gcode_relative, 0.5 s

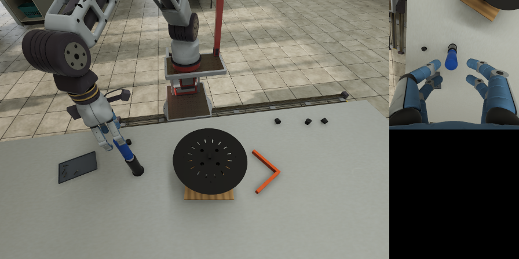R 897 -266 260, 0 0 -100, 94 34 0, 49, tips 18 -33 147, 18 32 146, -18 33 146, -18 -33 146. Base. Camera 1235 -56 672, -62 6 -78, 13 99 -3

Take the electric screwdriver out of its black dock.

G91 G1 X-7.7 Y1.2 Z-29.4 A-0.5 B-0.2 C0.0 S49.2
